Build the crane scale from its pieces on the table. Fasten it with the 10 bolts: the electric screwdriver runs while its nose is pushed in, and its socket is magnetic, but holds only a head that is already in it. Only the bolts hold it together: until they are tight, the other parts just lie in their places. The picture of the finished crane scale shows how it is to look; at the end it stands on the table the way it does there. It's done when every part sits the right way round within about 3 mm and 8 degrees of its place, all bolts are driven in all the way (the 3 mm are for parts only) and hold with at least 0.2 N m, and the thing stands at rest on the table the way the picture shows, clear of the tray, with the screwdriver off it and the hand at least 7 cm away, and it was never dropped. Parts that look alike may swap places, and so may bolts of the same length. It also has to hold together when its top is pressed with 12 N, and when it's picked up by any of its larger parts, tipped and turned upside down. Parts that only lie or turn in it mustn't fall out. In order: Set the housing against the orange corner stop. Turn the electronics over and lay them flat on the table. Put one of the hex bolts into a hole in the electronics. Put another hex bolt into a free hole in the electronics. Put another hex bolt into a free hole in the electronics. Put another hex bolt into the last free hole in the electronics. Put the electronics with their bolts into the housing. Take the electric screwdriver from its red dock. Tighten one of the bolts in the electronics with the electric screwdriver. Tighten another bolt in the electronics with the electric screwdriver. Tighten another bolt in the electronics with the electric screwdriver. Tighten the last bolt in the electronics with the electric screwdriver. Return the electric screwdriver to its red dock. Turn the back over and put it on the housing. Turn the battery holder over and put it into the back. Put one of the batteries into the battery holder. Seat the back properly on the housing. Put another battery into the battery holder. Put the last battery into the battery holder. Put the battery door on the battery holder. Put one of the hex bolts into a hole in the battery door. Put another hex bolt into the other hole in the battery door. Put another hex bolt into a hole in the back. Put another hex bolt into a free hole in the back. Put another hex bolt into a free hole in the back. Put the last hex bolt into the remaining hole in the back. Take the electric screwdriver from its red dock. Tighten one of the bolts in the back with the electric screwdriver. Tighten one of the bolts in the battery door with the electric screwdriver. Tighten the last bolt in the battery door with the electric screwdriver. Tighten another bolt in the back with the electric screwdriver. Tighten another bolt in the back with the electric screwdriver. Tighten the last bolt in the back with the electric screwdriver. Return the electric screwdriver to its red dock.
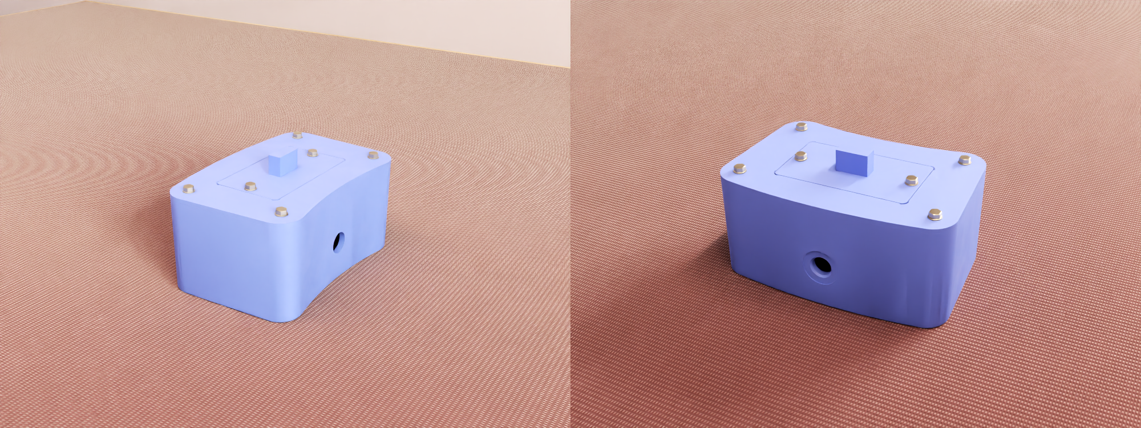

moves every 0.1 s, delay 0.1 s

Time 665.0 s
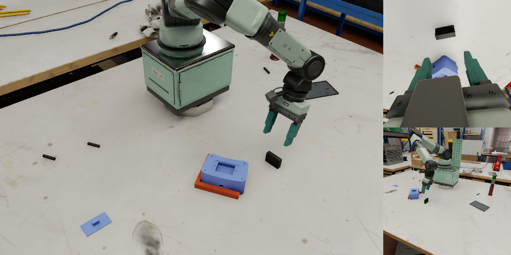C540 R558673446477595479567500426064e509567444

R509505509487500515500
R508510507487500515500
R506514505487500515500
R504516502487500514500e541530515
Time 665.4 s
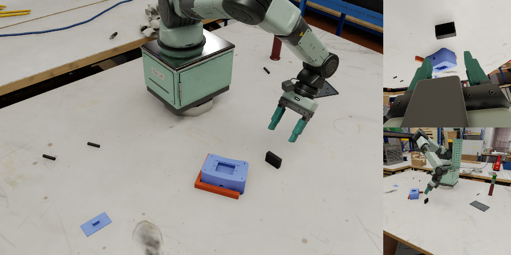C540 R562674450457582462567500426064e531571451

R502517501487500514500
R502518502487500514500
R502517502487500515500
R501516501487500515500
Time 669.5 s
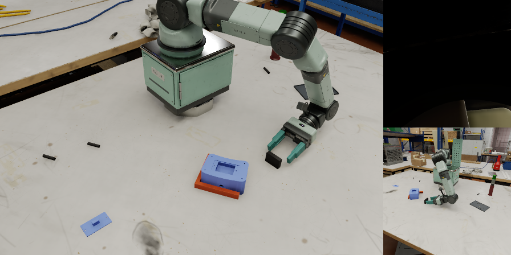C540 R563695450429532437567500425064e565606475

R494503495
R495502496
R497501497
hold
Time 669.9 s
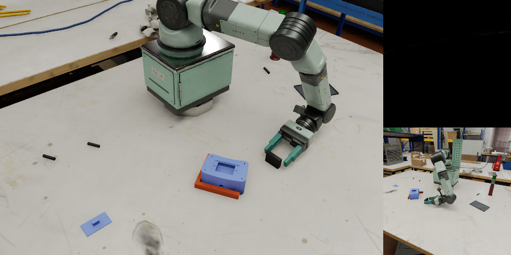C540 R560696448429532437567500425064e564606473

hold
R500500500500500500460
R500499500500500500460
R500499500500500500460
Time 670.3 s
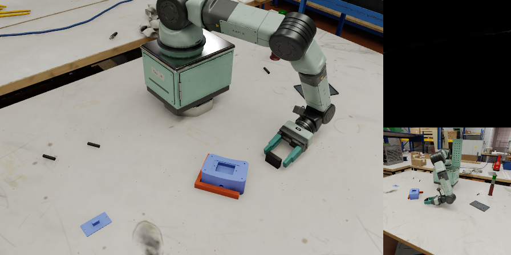C540 R560696447429532437567500425057e563606473

R500500500500500500460
R500500500500500500490
R500500500500500500490
R501500500500500500490
hold
R500500500
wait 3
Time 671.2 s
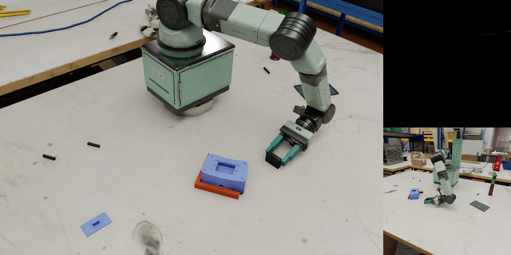C540 R560696447429532437567500425050e563606473

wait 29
R500496500
R499490500
R499480499502499498500
R499470496504498495500
R500466494507496492500e481451484
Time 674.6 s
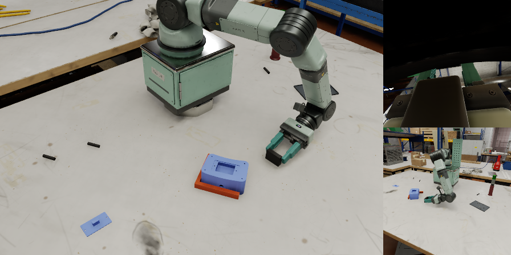C540 R560691447430533437567500426050e563601472

R501471493510495489500
R501475491512495488500
R502478488513494488500
R501481484513494488500
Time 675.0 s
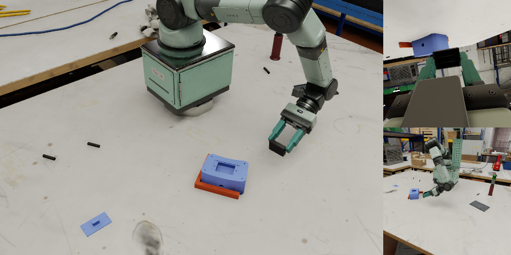C540 R560679444441551438572499431050e553580466

R500482481513494488500
R498484479514494488500
R495487478514494488500
R492489476514494488500e451477484
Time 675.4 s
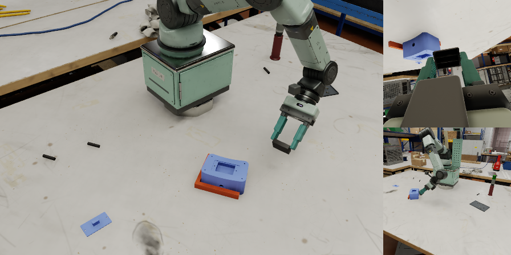C540 R560671436457572445578499437050e537564460

R491492475514494489500
R489494476514494489500
R485496479514494489500
R482498483515494490500
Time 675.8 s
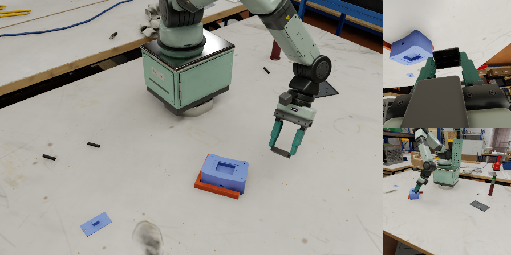C540 R556667426474588459583498444050e517556453

R479499485515494490500
R476500488515494490500e446504488
R475501493515493491500
R475502498516493491500
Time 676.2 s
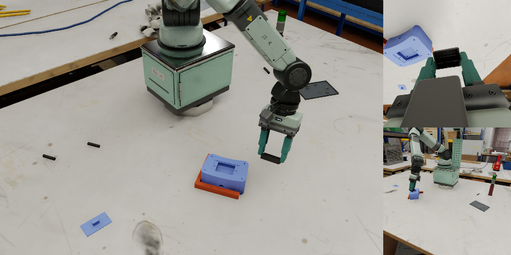C540 R548667420491597478587496451050e495554449

R474502500516494491500
R474503504516494492500
R473504507516494493500
R474505509516494493500
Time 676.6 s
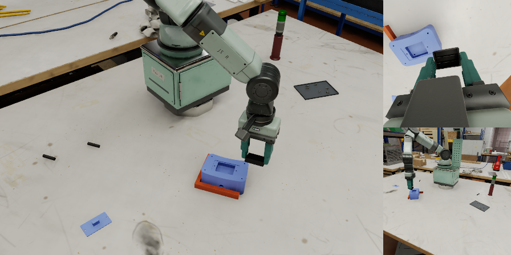C540 R537668420505600501591496458050e474561446

R472507511517494493500
R473512513516494493500
R475517514515494494500e469536497
R482520511511495496500
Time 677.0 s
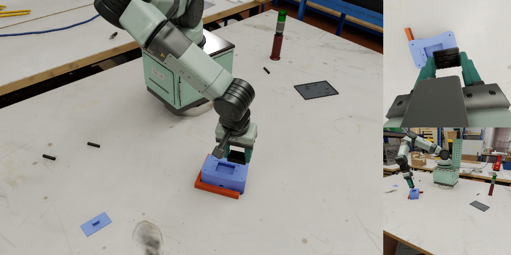C540 R526671424515596524594495465050e457572445

R489521507507497498500
R494518504
R498513502
R500507500
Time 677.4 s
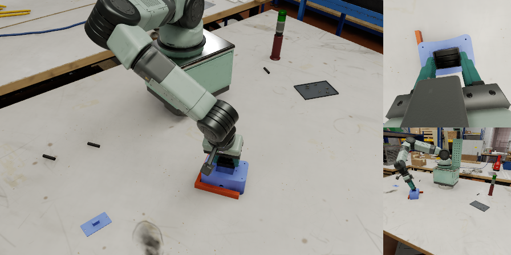C540 R520679428517592536595495469050e451583443

R500503500
hold
hold
R500500500
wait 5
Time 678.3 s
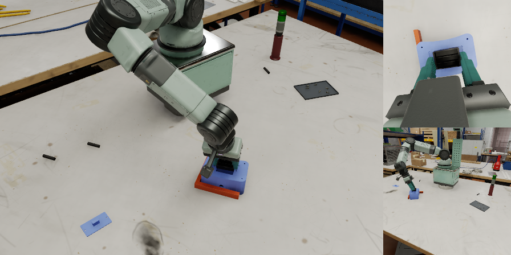C540 R520681428517592536595495469050e451583443

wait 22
R500501500
R500504499
R500505499
R500505500
R500504500
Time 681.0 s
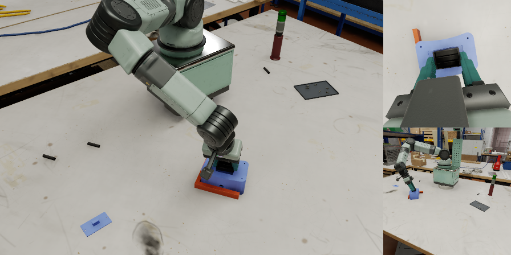C540 R520682428517592536595495469050e452584443

R500504500
R500503500
hold
R499501500
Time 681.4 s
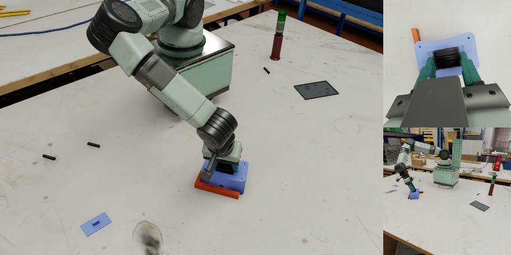C540 R520684428517592536595495469050e452585442

R498501500
R498500500
R499500500499500501500
R499501500498500503500
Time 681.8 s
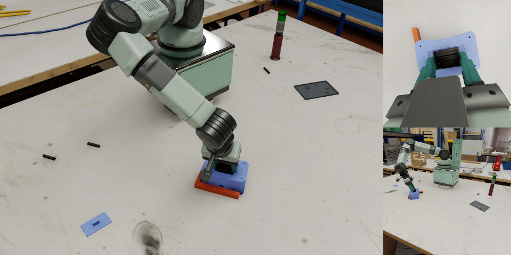C540 R519684428517592536595495469050e451585442

R500501500497500505500
R500502500497500505500
R501501500497500504500
R501501500498500503500
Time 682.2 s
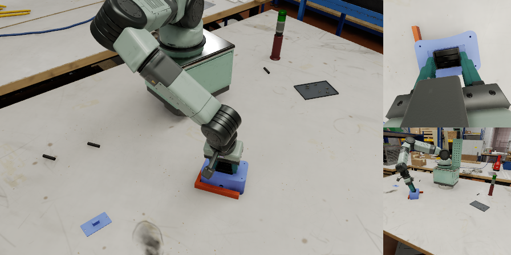C540 R519685428511594532595499469050e455582442

hold
hold
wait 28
R500502500
R500503500499500500515
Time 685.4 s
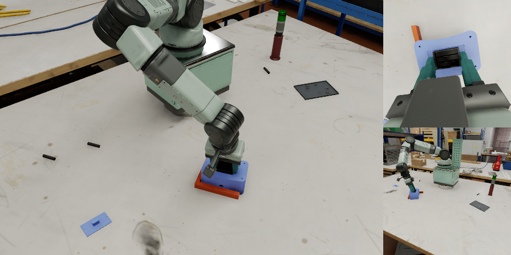C540 R520685428509595531595501469050e456581442

R500502500499500500504
hold
hold
hold
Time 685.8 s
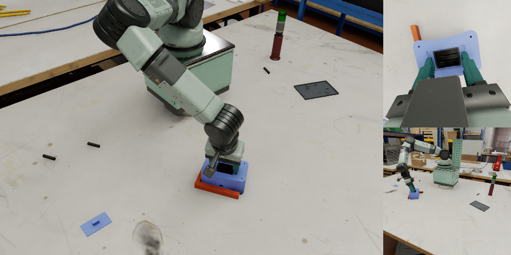C540 R520685428509595530595500469054e457581442

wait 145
R500498500
R499494500
R492489500500501500500
R478485499499503500500
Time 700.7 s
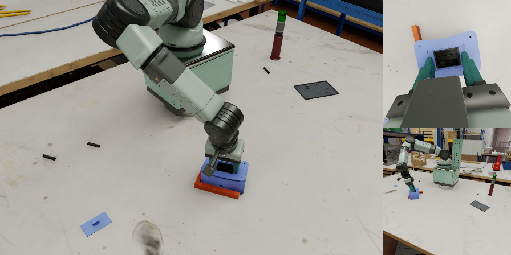C540 R519684428509595530595500469053e456580442

R464485499498506501468e471484519
R456488499497511502500
R454493499496515502500
R452495499495517502500
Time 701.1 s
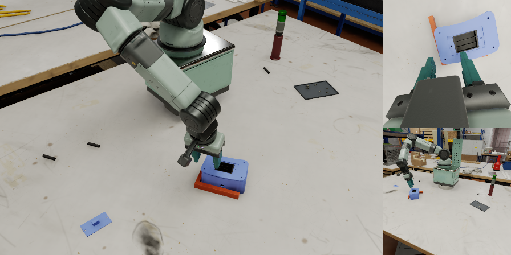C540 R504678427511596525591500458043e446574449

R454497501495517503500
R454497502495518504500
R453497504495518504500
R455498506496518504500e483484527
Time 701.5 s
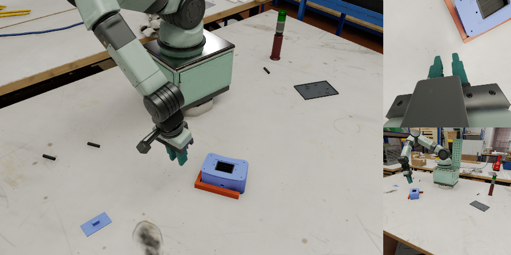C540 R484677428512598515577500436021e436565460

R455499508496518504500
R457500506496518505500
R456501506497518505500
R455501506497517505500
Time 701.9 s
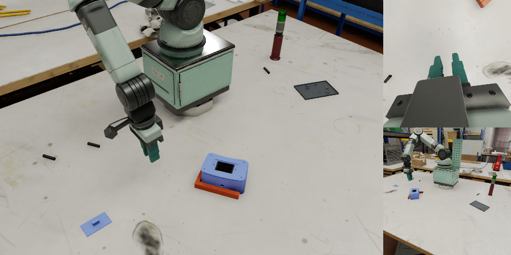C540 R466676430508599506557500418021e430558471

R453502507497517506500
R454503507498518506500
R455503507498518506500e494495513
R455503507498518506500
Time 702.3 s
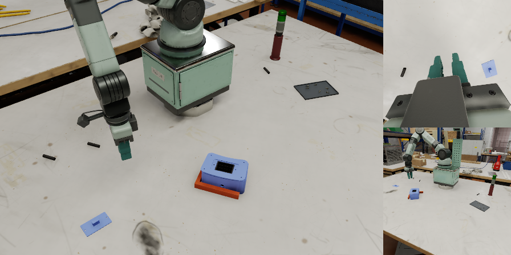C540 R446678433501600501533501406021e428554478

R456503507498517506500
R454503508499518506500
R456504510500518506500
R455506512500518506500
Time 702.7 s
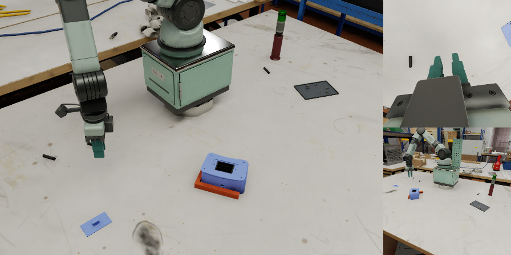C540 R427679437493600500508500400021e426553482

R455507513500517507500
R456508514500518507500e493507502
R457510515501517506500
R457514516501516505500
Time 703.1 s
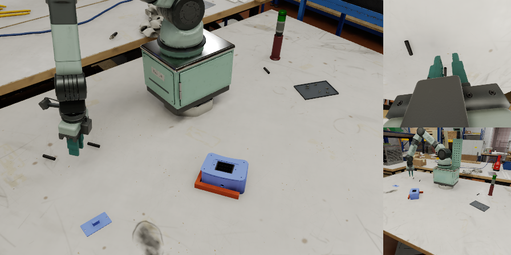C540 R408682442484599503481500402021e423554483

R460518515501514505500
R470521512501509504500
R483521508501504502500
R492518505
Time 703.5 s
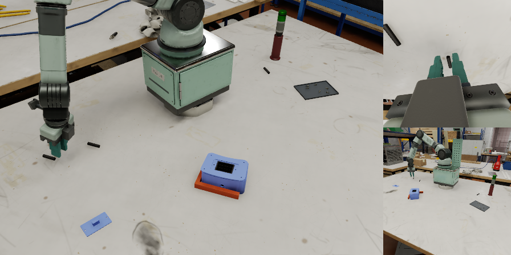C540 R393690448480598508465500406021e419561483

R498512502
R500505500
hold
hold
